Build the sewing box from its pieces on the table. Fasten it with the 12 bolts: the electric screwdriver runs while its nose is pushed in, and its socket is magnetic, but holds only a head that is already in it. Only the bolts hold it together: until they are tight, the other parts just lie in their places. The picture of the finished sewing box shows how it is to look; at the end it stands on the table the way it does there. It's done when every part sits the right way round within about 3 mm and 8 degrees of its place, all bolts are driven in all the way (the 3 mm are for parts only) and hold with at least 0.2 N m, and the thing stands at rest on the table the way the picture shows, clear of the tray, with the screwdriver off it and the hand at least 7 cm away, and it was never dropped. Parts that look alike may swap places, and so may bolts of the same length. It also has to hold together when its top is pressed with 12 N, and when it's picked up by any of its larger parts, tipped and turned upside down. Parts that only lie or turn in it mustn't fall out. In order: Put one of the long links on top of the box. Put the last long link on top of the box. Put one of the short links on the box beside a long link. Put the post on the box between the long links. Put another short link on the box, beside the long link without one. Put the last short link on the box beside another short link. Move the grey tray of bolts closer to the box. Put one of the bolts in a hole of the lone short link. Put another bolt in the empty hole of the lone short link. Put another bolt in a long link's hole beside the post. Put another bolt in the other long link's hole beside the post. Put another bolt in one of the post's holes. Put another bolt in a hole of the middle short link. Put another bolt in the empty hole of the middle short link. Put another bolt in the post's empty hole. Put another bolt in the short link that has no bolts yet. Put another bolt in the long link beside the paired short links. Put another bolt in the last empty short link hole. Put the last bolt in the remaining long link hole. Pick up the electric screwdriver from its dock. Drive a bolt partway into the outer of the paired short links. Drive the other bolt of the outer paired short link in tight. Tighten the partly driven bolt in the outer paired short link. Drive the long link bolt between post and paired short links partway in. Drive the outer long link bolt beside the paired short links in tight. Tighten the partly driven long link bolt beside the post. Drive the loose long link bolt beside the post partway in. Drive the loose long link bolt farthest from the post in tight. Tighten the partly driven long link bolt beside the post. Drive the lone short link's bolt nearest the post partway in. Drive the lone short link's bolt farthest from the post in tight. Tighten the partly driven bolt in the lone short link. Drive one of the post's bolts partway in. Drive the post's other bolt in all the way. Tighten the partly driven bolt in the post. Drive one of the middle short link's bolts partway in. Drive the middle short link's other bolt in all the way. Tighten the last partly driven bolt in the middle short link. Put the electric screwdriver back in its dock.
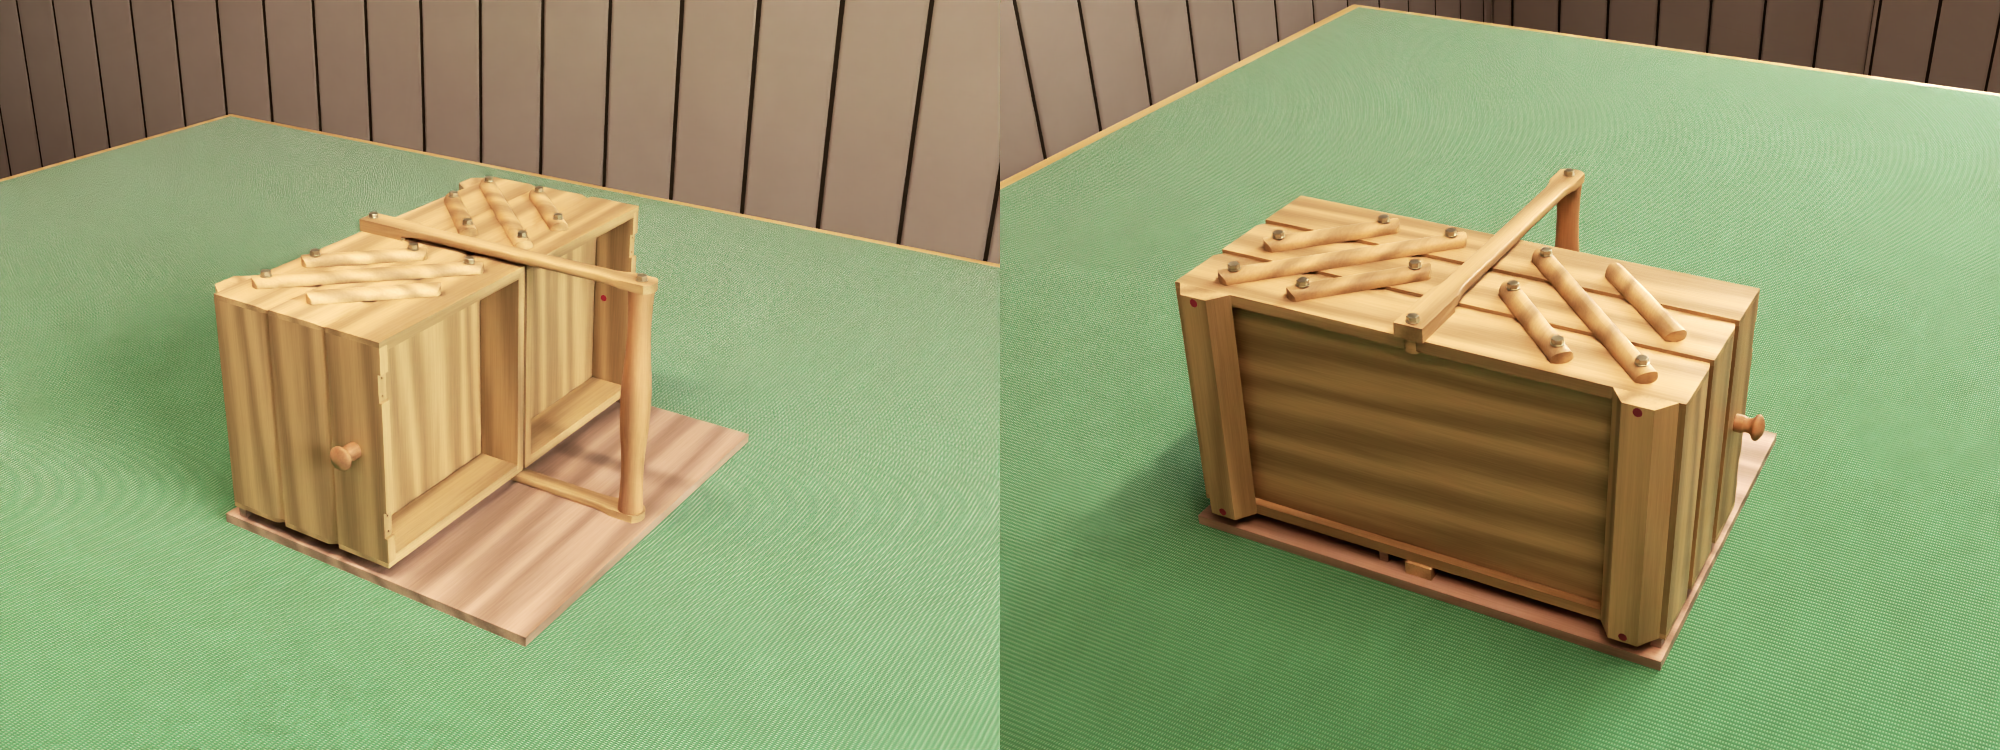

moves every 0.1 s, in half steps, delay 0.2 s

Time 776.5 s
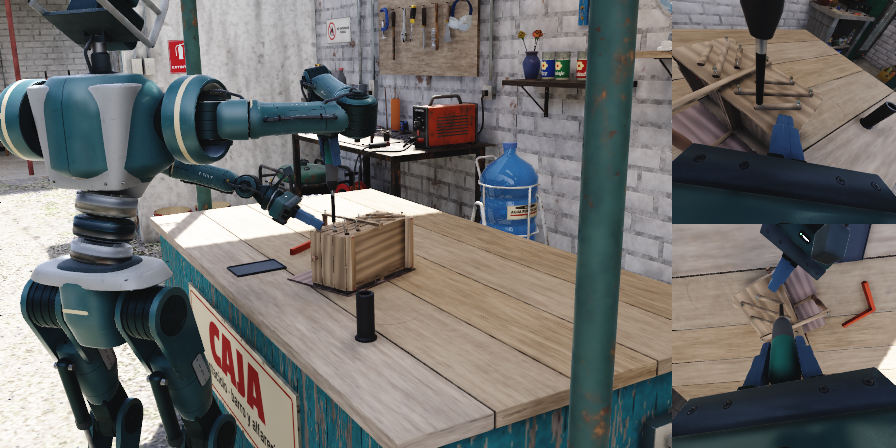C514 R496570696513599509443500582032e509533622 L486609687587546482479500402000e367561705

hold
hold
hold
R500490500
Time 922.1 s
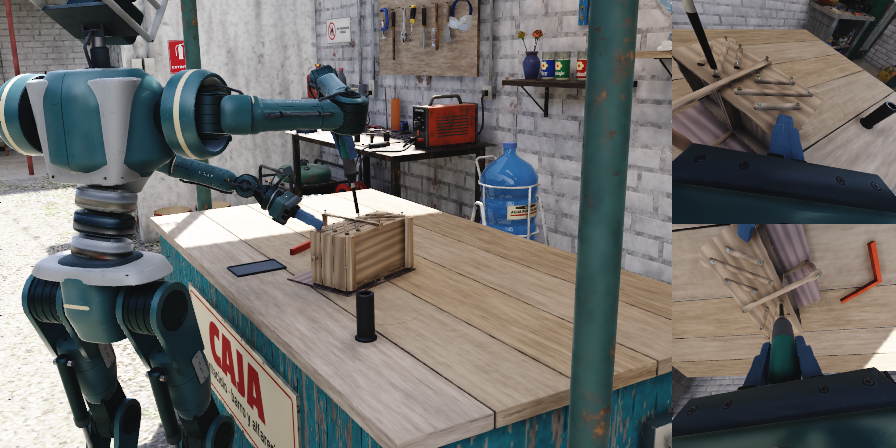C514 R507569714527596510443507582032e504533637 L486609687587546482479500402000e367561704

R504500499
hold
R506500500
hold
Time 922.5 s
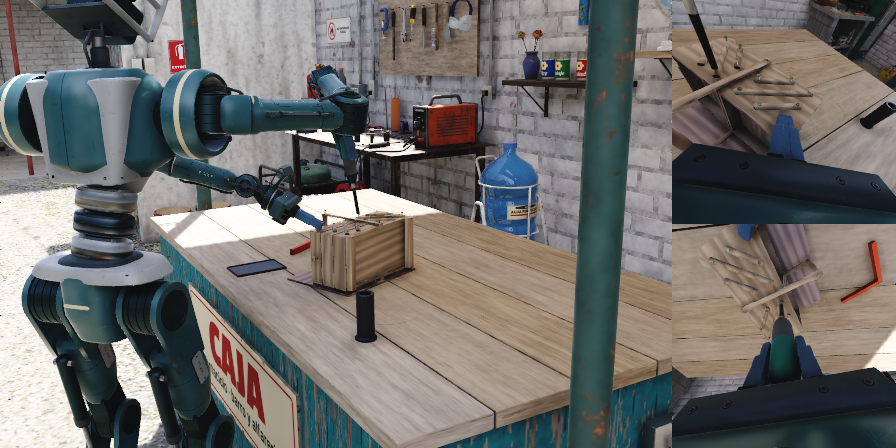C514 R508569714527596510443507582032e504533637 L486609687587546482479500402000e367561704

R506498500
R508498501500500503500
R511498501500500506500
R513498499500500506500
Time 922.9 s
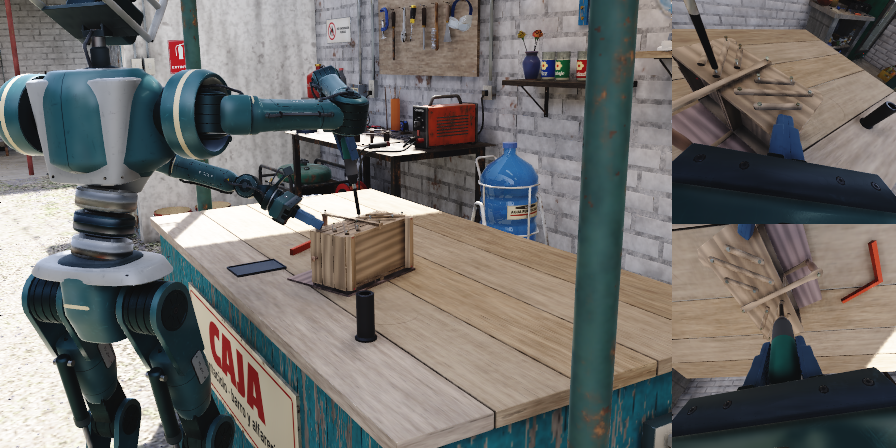C514 R509569714525596510443506582032e504533637 L486609687587546482479500402000e367561704

R511498501500500506500
R513498502501500507500
R511498504501500507500
R511498501500500506500
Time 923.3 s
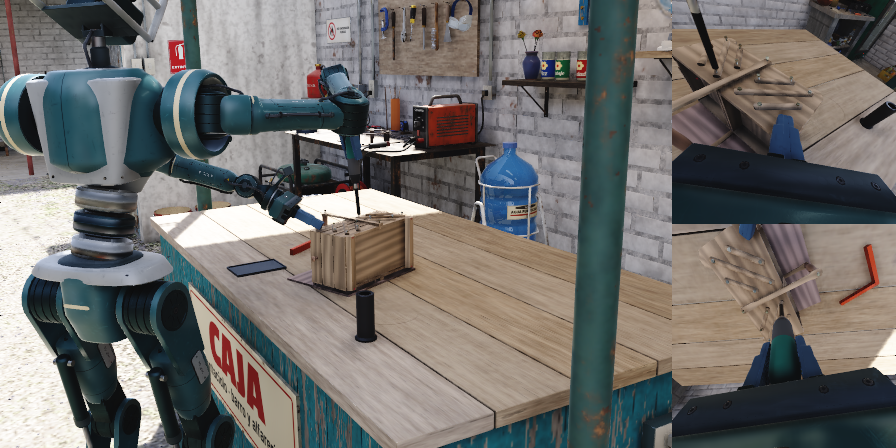C514 R511569714519598510443503582032e505533636 L486609687587546482479500402000e367561704

R508498501500500506500
R506498500
R503498500501500502500
hold
